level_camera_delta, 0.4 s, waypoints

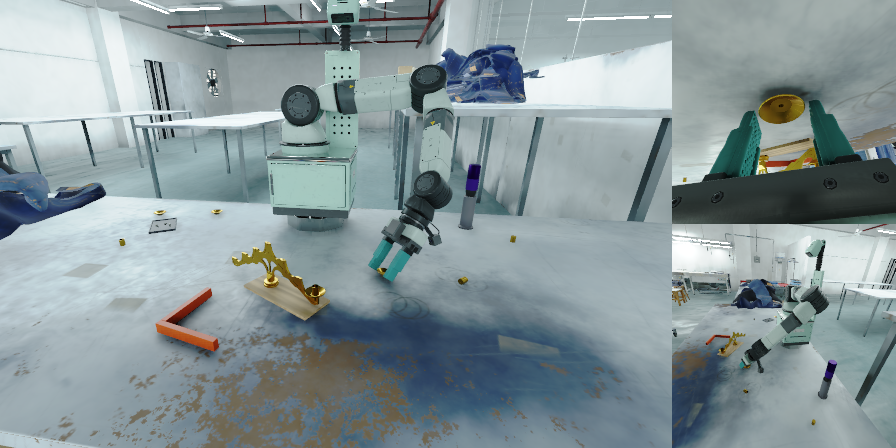R 110 379 677, -54 78 -31, 49 0 -87, 50. Camera 401, 0 36 93, 100 0 0

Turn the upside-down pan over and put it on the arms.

R501498500501500498500
